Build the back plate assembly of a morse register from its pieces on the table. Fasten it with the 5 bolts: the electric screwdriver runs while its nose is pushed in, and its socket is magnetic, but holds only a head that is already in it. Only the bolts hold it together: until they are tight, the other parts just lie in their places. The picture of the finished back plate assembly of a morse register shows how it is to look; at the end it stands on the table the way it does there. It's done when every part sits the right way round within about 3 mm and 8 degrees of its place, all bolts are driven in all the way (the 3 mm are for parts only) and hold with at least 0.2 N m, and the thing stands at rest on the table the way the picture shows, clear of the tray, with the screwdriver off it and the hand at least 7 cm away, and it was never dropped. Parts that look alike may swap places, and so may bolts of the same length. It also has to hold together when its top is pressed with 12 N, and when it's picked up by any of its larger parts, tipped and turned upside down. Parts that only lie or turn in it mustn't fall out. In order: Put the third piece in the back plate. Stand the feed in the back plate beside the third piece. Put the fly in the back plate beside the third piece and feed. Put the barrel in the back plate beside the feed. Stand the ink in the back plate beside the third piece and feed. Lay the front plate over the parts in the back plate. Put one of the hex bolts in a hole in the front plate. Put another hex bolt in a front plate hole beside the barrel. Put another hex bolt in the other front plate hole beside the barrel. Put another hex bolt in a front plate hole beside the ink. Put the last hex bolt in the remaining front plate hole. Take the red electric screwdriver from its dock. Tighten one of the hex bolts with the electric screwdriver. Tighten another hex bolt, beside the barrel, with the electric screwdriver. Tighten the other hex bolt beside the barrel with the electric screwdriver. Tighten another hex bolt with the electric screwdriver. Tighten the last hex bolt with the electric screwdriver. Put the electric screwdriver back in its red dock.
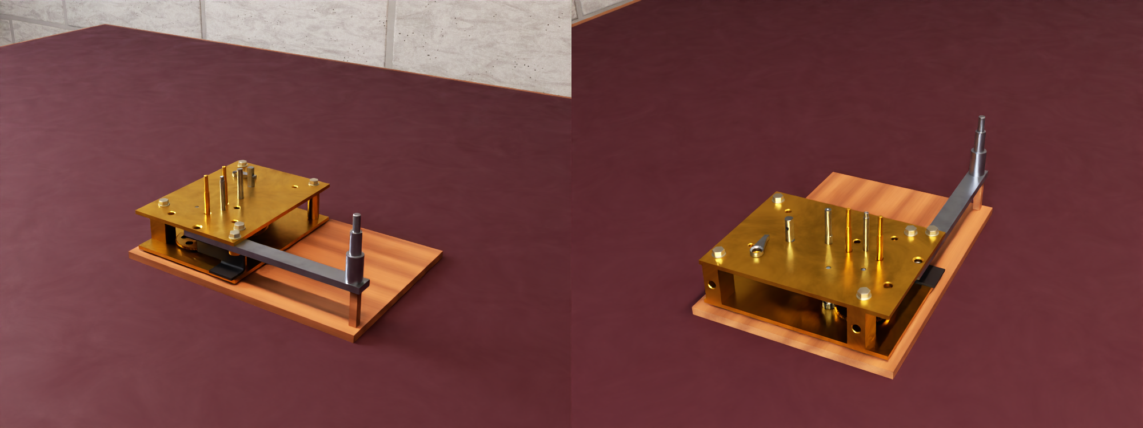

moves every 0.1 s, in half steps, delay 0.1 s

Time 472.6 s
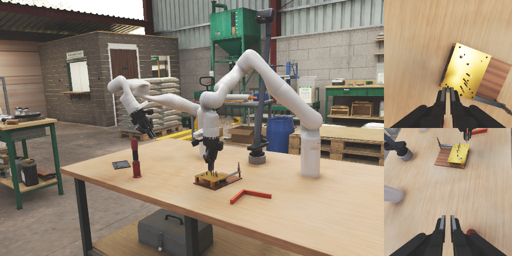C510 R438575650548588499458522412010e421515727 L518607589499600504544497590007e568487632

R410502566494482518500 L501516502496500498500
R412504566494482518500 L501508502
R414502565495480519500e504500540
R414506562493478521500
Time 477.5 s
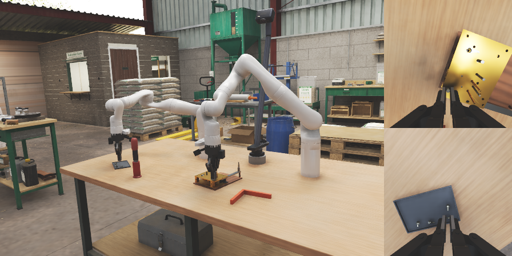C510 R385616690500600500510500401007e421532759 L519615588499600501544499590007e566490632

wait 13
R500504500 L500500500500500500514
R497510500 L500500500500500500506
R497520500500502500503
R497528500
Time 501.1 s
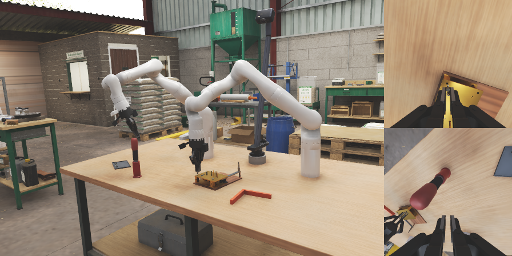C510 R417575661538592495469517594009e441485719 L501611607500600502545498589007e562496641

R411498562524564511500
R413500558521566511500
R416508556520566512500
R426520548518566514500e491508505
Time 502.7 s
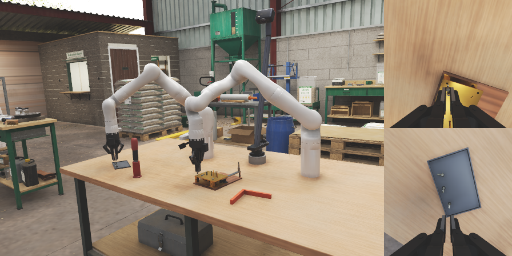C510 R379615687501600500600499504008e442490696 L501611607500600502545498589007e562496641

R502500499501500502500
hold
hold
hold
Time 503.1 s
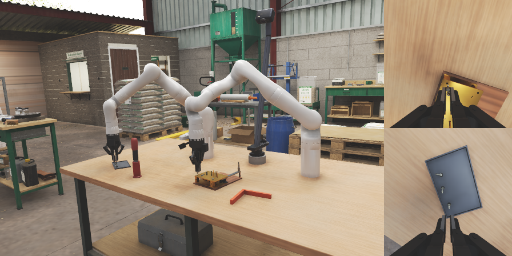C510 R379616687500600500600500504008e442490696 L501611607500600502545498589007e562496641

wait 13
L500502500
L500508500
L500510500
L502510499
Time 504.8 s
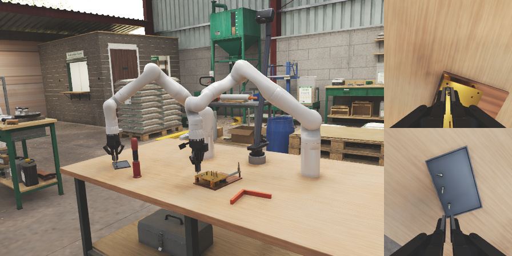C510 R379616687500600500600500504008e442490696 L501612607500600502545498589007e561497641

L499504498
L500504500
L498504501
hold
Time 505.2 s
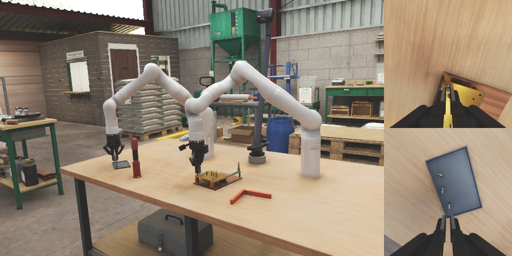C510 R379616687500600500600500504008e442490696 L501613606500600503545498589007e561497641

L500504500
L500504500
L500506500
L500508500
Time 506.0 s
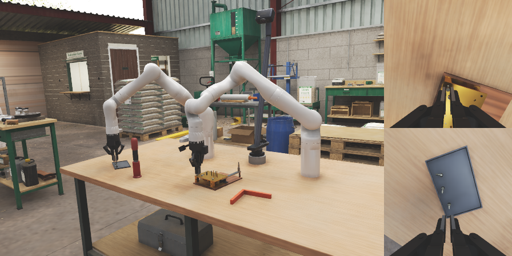C510 R379616687500600500600500504008e442490696 L501614606500600503545498589007e561498641

hold
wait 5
L500498500
hold
hold
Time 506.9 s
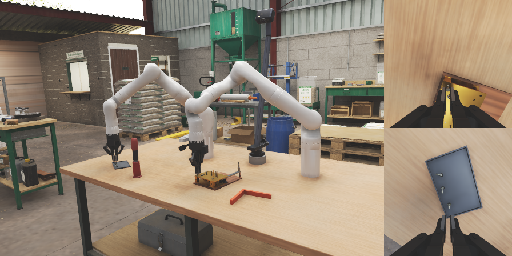C510 R379616687500600500600500504008e442490696 L501613607500600502545498589007e561498641

L502502499
L503504500
L501506502
L498506501
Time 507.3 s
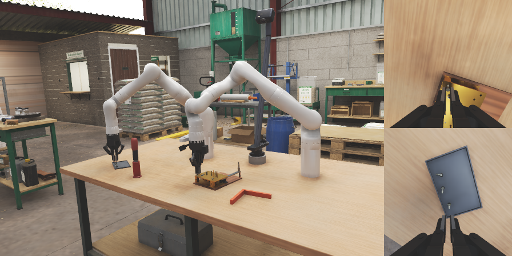C510 R379616687500600500600500504008e442490696 L501613606500600503545498589007e561497641

L500508500
L500506500
hold
L500504500
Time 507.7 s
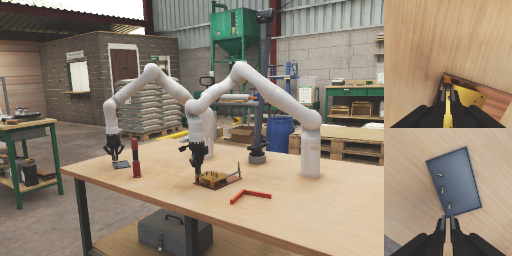C510 R379616687500600500600500504008e442490696 L501615607500600502545498589007e561498641

hold
hold
hold
hold
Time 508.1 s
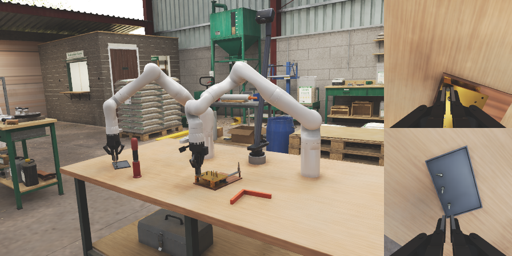C510 R379616687500600500600500504008e442490696 L501615607500600502545498589007e561498641

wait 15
R500504500 L499500498500500500514
R501512502 L499500498500500500506
R504524502
R506536501
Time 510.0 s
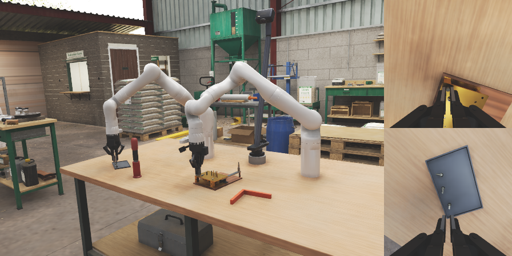C510 R379616687500600500600500504008e442490696 L501615607500600503545498589007e560499641

R504536499 L502496499
R502528499 L503486500
R500516500 L501474502
R501514502 L501464502
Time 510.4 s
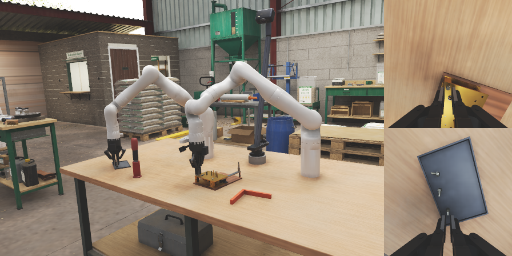C510 R379623687500600500600500504008e440493695 L501614606500600502545498589013e561498641

R502510503 L501466502
R505502506 L500472500
R509500511 L501482502
R510500513 L500490500
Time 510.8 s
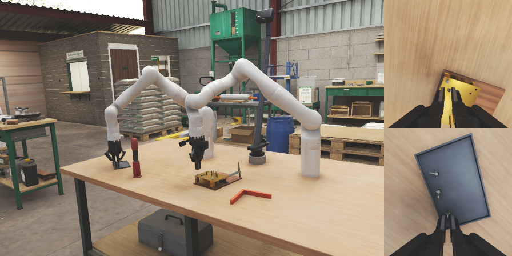C510 R380625688500600500600500504008e439493695 L502607607500600502545498589013e564494641

R507498509
R507498509
R507500509
R506500508
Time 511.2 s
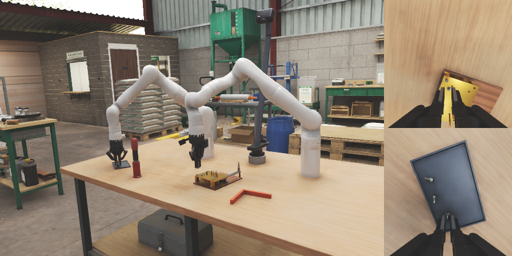C510 R382625690500600500600500504008e440492696 L502606607500600502545498589013e564494641

hold
hold
R500500500500500500506
hold
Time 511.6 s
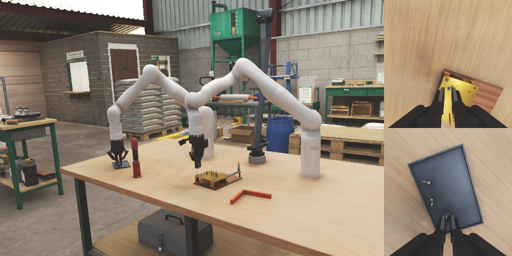C510 R383625691500600500600500504008e440492697 L502606607500600502545498589013e564494641

R499500498
R498500497
R499502496
R500504497
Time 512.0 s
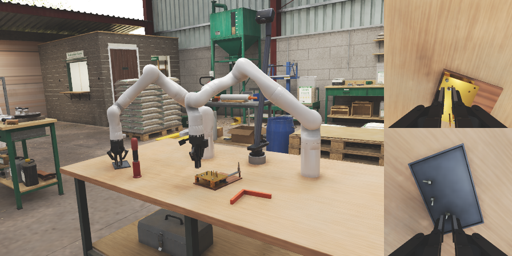C510 R382625690500600500600500504014e440492696 L502606607500600502545498589013e564494641

R502506499
hold
hold
hold
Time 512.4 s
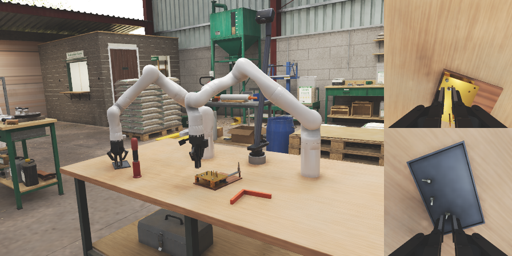C510 R383626690500600500600500504014e440492696 L502606607500600502545498589013e564494641

R500500500500500500486
hold
hold
hold
hold
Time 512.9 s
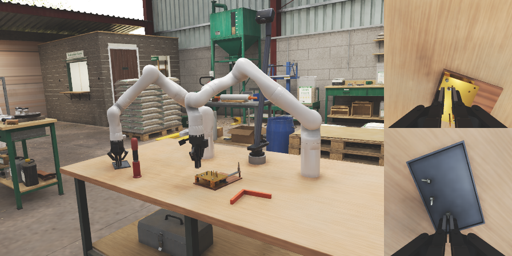C510 R383626690500600500600500504003e440492696 L502606607500600502545498589013e564494641

hold
hold
hold
hold
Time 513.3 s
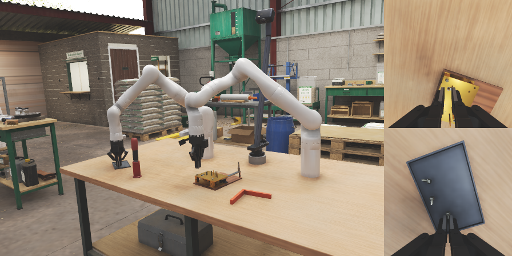C510 R383626690500600500600500504003e440492696 L502606607500600502545498589013e564494641

hold
hold
hold
hold
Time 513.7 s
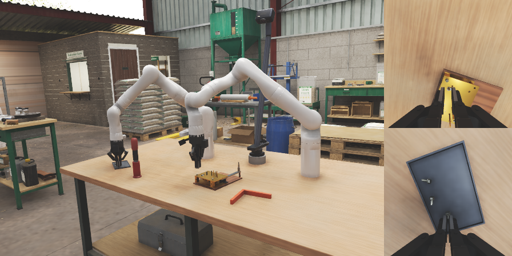C510 R383626690500600500600500504003e440492696 L502606607500600502545498589013e564494641

hold
hold
hold
hold
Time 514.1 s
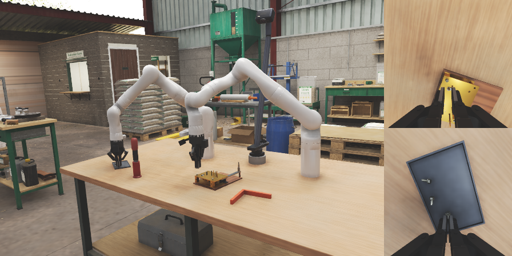C510 R383626690500600500600500504003e440492696 L502606607500600502545498589013e564494641

hold
hold
hold
R500492500 L500492500501500502500
R501476502 L497478500504500502500
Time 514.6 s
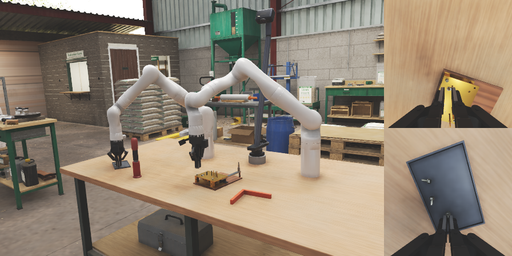C510 R383626690500600500600500504003e440492696 L502606607500600503545498589013e564494641

R504452499500494500500 L489464499518500506505
R509432495499486496500 L480458500538500516500
R517418486498470494500 L474454500553500522504
R527410479497450490500 L472454504560500524500
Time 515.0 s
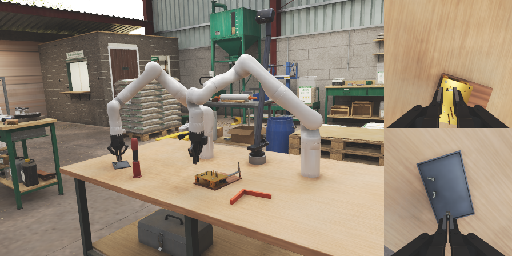C510 R385613689502600499599498515003e446485699 L498598607491596525546482587017e566489626

R534412476494436487500e521468537 L469456506561502526500
R535416477493432485500 L471456505561502526500
R534418481493434485500e509482541 L474460505557500524503
R534416478492434486500 L478468502546500520500
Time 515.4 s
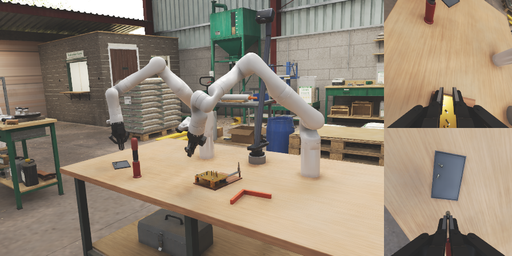C510 R391597685510600498584493554003e450480704 L493590608478579557551459576017e566489608

R535420477489434486500 L482476504534500514500
R541430471486434486500 L491488502519500508500
R550444466484434487500
R560458460482434486500
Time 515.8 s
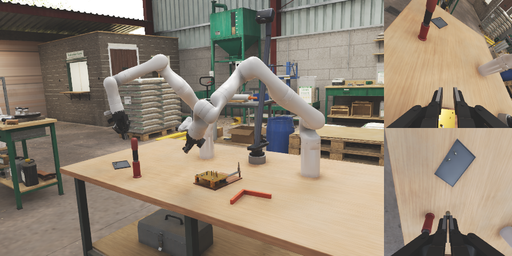C510 R401579678521598497543493590003e453476710 L490586608472564571555450567020e565494594

R568472454480434488500
R576484448479434486500e503496510
R579490443477434487500 L500500500
R581498444476434489500
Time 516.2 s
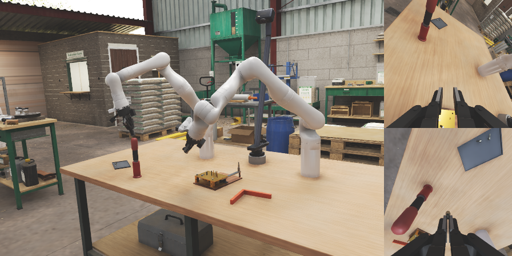C510 R416575668531595495496506600003e454475711 L490586608472564572555450567020e565494594

R578500444474434487500
R578496444473436488500
R581496441472436487500
R580500440469438489500
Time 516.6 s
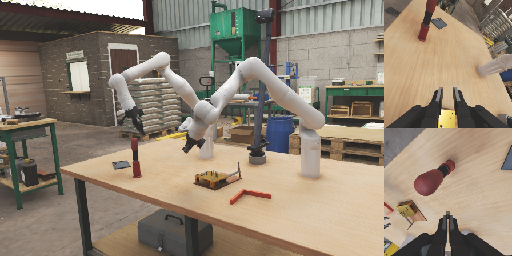C510 R433574656541591495452527584003e454475710 L490586608472564572555450567020e565494594

R578504441467438488500
R577502442466440489500e478518497
R577500442464440490500
R578502444463440488500
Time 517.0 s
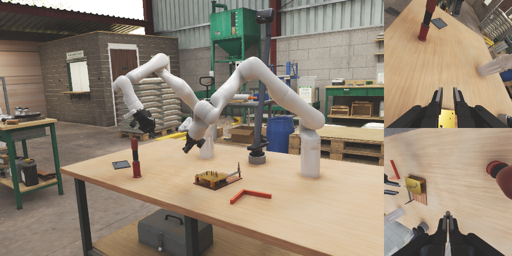C510 R449575643550586494425547546003e450478709 L490586608472564572555450567020e565494594

R581508444462442487500
R578516447460442488500
R574524449459444489500
R570534450459444489500
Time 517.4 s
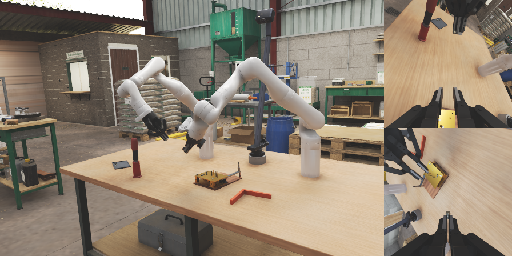C510 R465578632560580494420560495003e444485705 L490586608472564571555450567020e565494594

R564542452457446491500
R561552455454446490500e446572474
R558556457456452489500
R547550466464460490500
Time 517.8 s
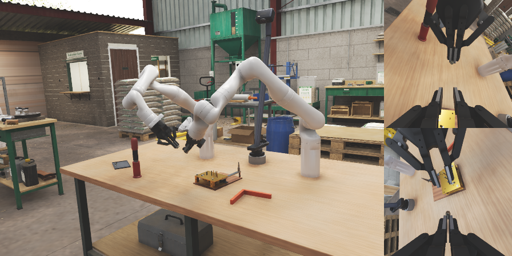C510 R477586623567574495433557452003e436495700 L490586608472564571555450567020e565494594

R534536476472472494500
R516518488485486497500
hold
hold
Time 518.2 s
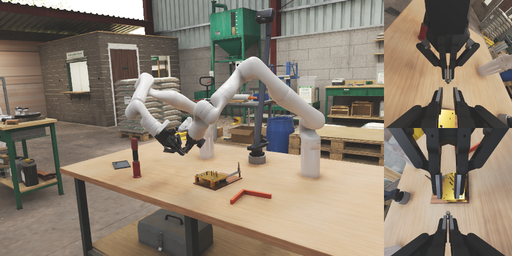C510 R483593619571570495446550433003e430506696 L490586608472564571555450567020e565494594

hold
hold
R500500500
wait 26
L500502503500500500503e495502509
L496510511
